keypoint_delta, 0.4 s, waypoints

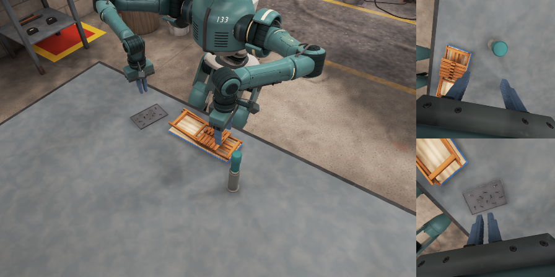R -273 785 939, 0 100 0, -83 0 -55, 10. L 49 686 605, 1 100 1, -47 1 -88, 62. Base. Camera 1704, 0 76 65, 100 0 0

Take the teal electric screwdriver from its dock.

R500500500503500503496500498 L544507456493499504507500495 B500500500
